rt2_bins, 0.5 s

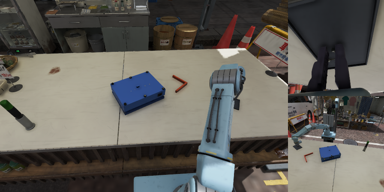R 604 -401 21, -10 -15 -98, 85 -53 -1, 12. Base. Camera 21 180 688, 69 -4 -72, -6 -100 0

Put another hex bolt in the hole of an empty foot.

0 128 128 125 128 128 128 212 128 128 128
